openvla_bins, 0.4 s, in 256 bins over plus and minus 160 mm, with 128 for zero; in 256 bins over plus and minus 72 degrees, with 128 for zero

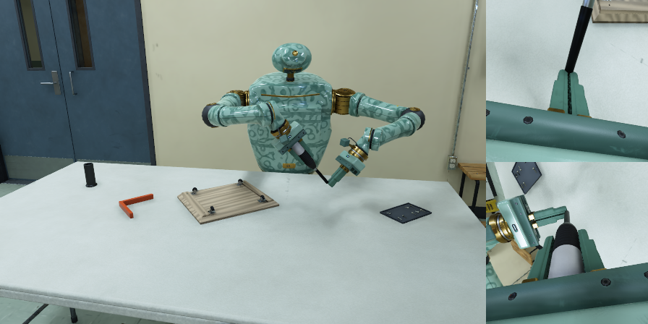R 216 -16 1288, 65 68 34, -74 67 7, 31. L 316 74 1335, -66 74 11, -17 -29 94, 2. Base. Camera 578, -2 -95 -30

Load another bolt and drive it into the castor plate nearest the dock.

126 125 127 128 128 128 0 128 128 128 128 128 128 44 128 128 128
